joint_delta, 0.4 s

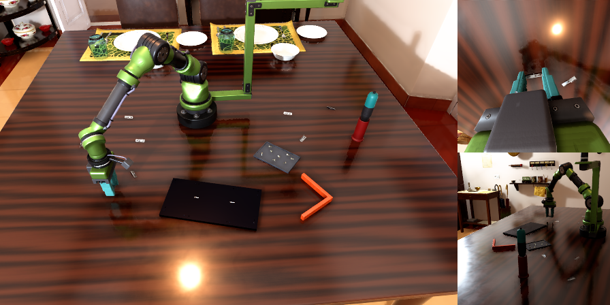R joints 24 44 -18 86 0 61 32, 397 -288 32, 0 0 -100, -100 9 0, 35. Camera 1111 41 865, -71 6 -70, 9 100 0

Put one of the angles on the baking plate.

R407420479605500475601487
